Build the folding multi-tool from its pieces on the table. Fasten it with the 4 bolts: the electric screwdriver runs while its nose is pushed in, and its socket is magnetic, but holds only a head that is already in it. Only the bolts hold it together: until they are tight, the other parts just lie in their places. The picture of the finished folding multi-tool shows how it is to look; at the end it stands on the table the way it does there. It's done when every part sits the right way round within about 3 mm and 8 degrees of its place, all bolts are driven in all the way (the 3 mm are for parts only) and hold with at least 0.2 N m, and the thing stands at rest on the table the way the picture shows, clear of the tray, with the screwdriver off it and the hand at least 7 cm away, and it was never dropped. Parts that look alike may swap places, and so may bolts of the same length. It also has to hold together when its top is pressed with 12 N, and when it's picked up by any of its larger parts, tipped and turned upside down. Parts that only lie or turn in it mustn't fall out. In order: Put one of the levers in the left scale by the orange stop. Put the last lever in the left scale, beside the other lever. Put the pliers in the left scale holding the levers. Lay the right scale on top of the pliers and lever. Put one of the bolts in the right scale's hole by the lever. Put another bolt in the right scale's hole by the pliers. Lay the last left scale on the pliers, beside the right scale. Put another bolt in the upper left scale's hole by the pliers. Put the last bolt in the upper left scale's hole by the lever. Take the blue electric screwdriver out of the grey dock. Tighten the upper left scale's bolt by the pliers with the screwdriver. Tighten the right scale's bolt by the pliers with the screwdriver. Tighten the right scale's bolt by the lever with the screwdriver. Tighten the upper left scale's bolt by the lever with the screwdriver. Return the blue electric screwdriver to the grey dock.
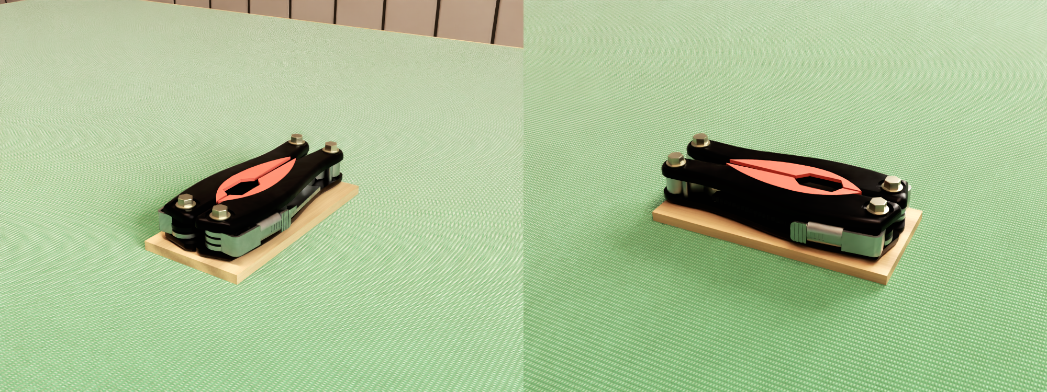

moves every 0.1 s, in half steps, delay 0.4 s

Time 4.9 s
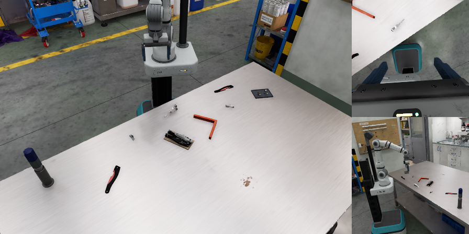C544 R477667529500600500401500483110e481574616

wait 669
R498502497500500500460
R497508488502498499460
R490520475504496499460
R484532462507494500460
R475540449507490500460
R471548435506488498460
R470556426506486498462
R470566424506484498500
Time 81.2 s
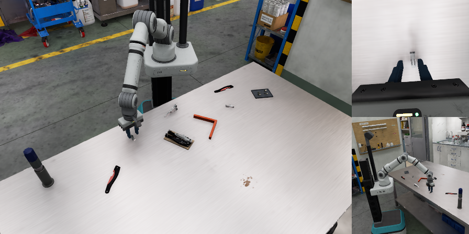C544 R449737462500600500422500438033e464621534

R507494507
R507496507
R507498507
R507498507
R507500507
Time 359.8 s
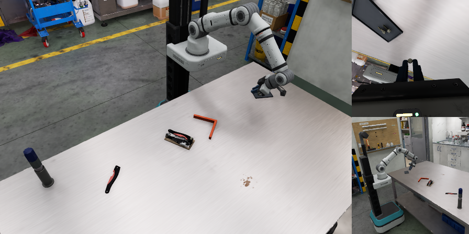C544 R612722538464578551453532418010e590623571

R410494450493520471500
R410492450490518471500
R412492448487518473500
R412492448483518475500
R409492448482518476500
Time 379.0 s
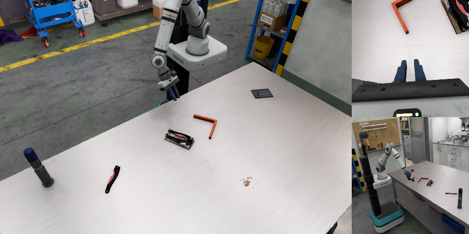C544 R505723518545584469435507424016e505598583

hold
R503500501 B499500503
R509500499500498500500 B496500510
R519500497500496500500 B492500519
R533500495500494500500 B488500531
R543500495500492500500 B484500542
R550500495500490500500 B480499553
R549498498500488500500 B477499563
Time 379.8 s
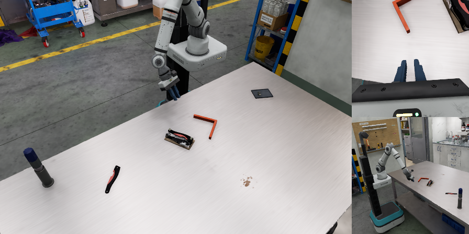C544 R505723520545584470436507424016e505598584

R550498500500488500500 B474499573
R550498502499490498500 B472499584
R551500504499490498500 B469498595
R547500509500490500500 B466498603
R547500512500490500500 B464497611
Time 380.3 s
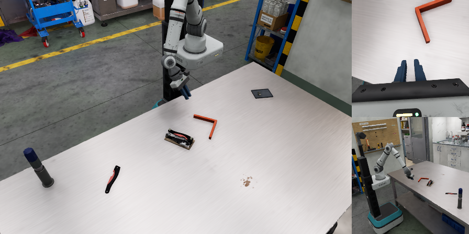C544 R523723524550584478450507414016e511598586

R539500512500492500500 B463497618
R533500514500492500500 B462497625
R534500515500492500500 B461495631
R527500511500494500500 B458493635
R513498508499496498500 B459497632
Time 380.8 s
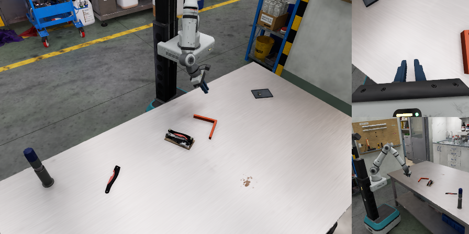C544 R551723540554584494478507403016e520597595

R511500509 B459497633
R506500506500498500500 B457493638
B461498631
R505500504500500500500 B462497630
R496502491500502500500 B460491625
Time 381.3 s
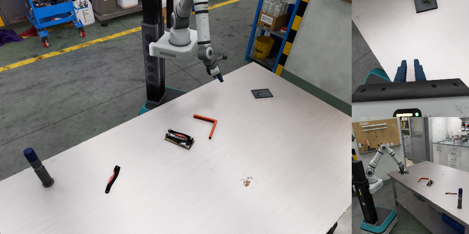C544 R575723570553584513512507401016e527597611

R480498470502504499500 B464496614
R489500481500506500500 B465498609
R488500475500508500500 B464493603
R476498458502508499500 B468497593
R488500475498506501500 B471499589
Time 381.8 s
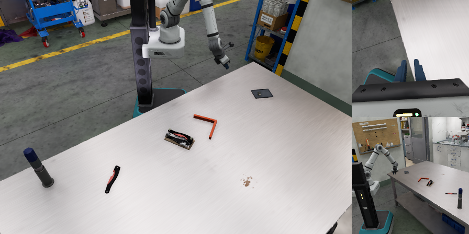C544 R584723604546584530544507411016e526597627

R490502478498506501500 B473496583
R484500458502506499500 B478498573
R489500466500508500500 B483500564
R490502468498508501500 B486497554
R484500451500510500500 B491498543
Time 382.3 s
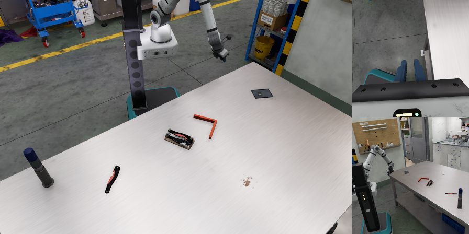C544 R582723624540584537559507420016e519597637

R486500454500510500500 B495499533
R489500455500510500500 B497498521
R485500450500510500500 B494498513
R485500457500510500500 B487498508
R486500468500508500500 B477498506
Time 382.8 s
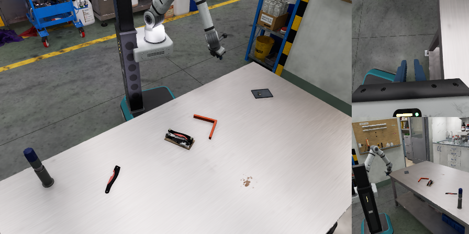C544 R577723631536584541567507426016e514597639

R487500477 B468498504
R491500487500502500500 B460498503
R494498492500502500500 B454498502
R496498493 B448499501
R496498493500502500500 B443499500
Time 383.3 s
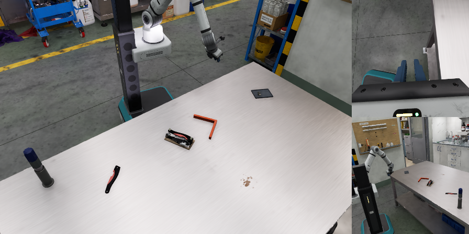C544 R571723622538584539563507423016e507598634

R497500495 B440499499
R498500497 B440499499
R499500498 B441499498
B443499498
B446499498
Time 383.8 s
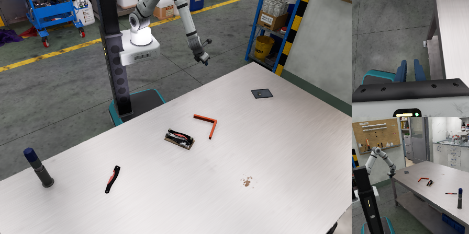C544 R548723610539584539562507422016e485598623

B452499498
R500500500 B458500498
B466500498
R500500500500502500500 B475500498
B485500498
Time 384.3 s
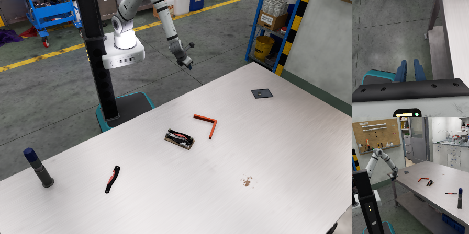C544 R522723597539584539562507422016e459598610

B493500496
R499500496 B494500489
R493500483500504500500 B490500476
R481498462500508500500 B484500460
R472498444500512500500 B478500443
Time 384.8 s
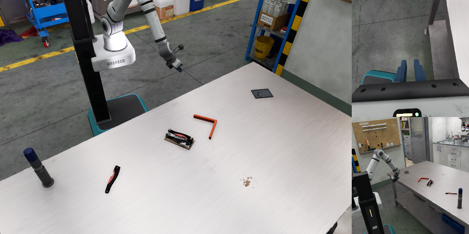C544 R508723591539584538561507421016e445598604

R469502436500514500500 B472501426
R460500430500516500500 B468502411
R457498433500516500500 B464502398
R460500440500516500500 B462503385
R459500453500514500500 B461504377
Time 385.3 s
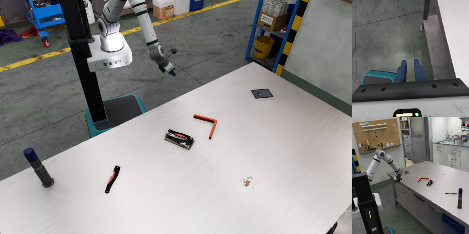C544 R496723576543584534553507416016e434598595

R465498466500510500500 B463504374
R478502479500506500500 B463507373
R489498502 B465509383
R511498519498498501500 B471506396
R541508521499492503500 B474510415
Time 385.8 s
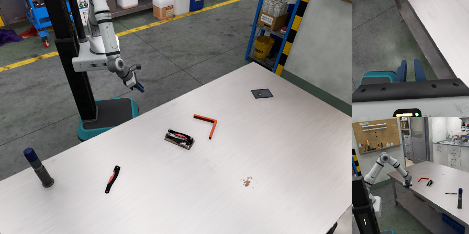C544 R455723538551584520525508403016e398600574

R567498549500484500500 B475514447
R591492564499480498500 B484510470
R608508550501478502500 B492511490
R597502555500478500500
R571496548500482500500
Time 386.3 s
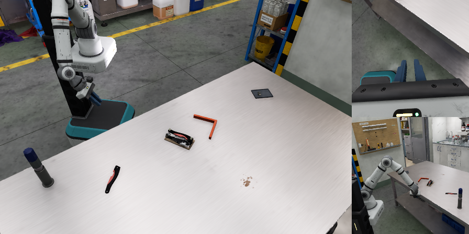C544 R400724508554584501490508401016e361599563

R541500525500488500500
R519498514
hold
R501500502
hold
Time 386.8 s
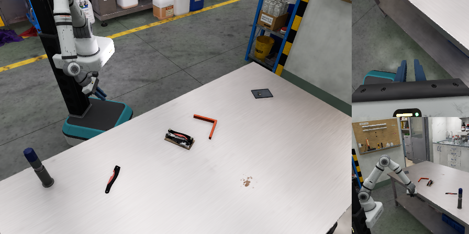C544 R404723518554584505498507400016e364597566

hold
hold
R499500498
R500500500 B500500500
B501500497
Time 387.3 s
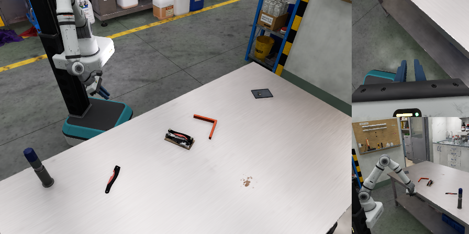C544 R408723520554584507502507400016e365597567

R493500497500502500500 B506500488
R479500487500506500500 B513500474
R463500477500510500500 B519499455
R442500467500514500500 B525498434
R428500464500516500500 B530497416
R425502468500518500500 B535495402
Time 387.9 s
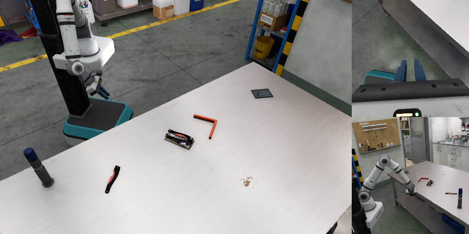C544 R409723520554584507501507400016e366597566

R431500477500516500500 B539494388
R434498484500516500500 B542492378
R448502487501512502500 B544492374
R468502495501508502500 B541493378
R488496503 B540491381
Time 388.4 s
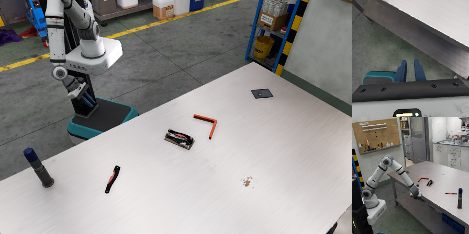C544 R388723501554584492474507404016e361597559

R504502495500498500500 B537490390
R522504490500494500500 B531493407
R539496498497490499500 B525492421
R558498485500486500500 B522489447
R576506470502482499500 B514491470
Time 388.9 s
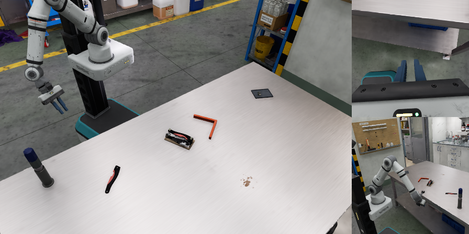C544 R356723486547584472440507420016e353598551

R589496481500480500500 B506492487
R584498484500480500500 B504490496
R558502485500486500500 B511490491
R521500495 B522490481
R491500501500502500500 B534490475
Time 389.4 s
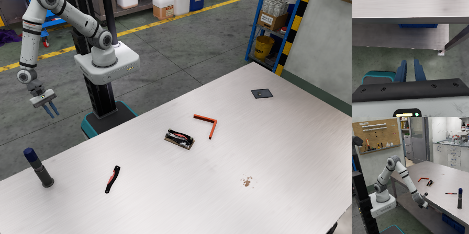C544 R349723480544584468432507427016e352598544

R481502503500506500500 B542491471
R482500505500506500500 B549492466
R481500508500506500500 B552492460
R483500507 B552492459
R490500507 B548493460
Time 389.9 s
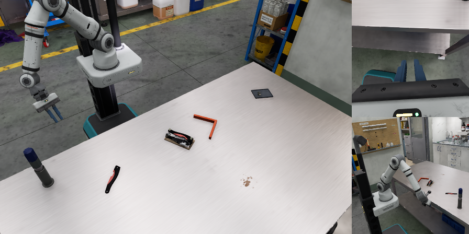C544 R356723471544584468432507427016e358598536

R496496505 B543491467
R507502493500498500500 B534491475
R519500489500496500500 B523491485
R529498485499492498500 B511490498
R534500479500490500500
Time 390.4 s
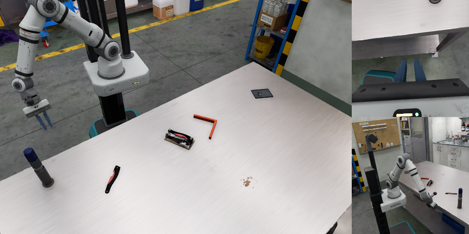C544 R348723457537584460420507440016e361597521

R530498487500492500500
R520498494500496500500
hold
hold
hold
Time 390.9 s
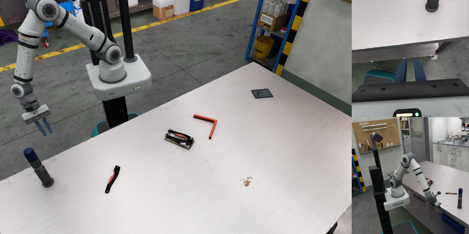C544 R352723449538584461421507439016e364598512

hold
hold
hold
hold
B500500500
hold
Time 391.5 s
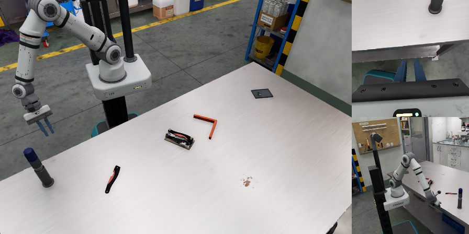C544 R354723449538584461422507438016e366598512

hold
hold
hold
hold
hold
hold
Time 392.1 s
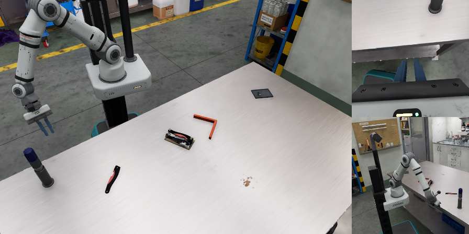C544 R353723449538584461422507438016e365598512

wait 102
R502498499500500500519
R507496496499494503500
R514492493498488504500
R527488487497478507500
R538486481497470509500
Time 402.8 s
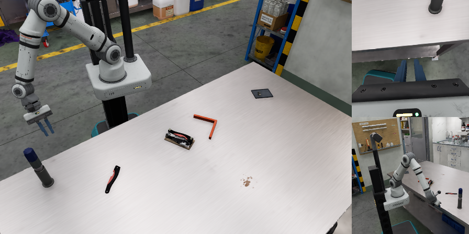C544 R354723449538584461422507438016e366598512

R551482472495460513500
R560480467494452516500
R564480466492446517500
R564482466492444517500
R567486467492444517500
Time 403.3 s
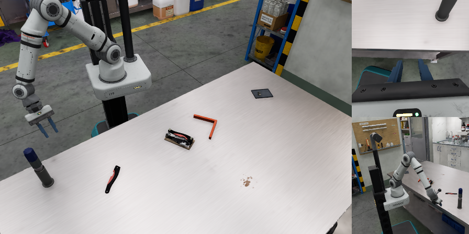C544 R358721447540585465431503428035e369596511

R570490465492444517500
R574494462494444516500
R572496461494444516500
R572498461494444516500
R574498462494444516500
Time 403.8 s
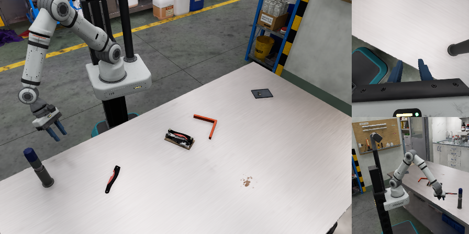C544 R372717439540589477465491407035e379595506

R574500462492444517500
R574504462492444517500
R572508463492444517500
R571510462494444516500
R571508462494444516500
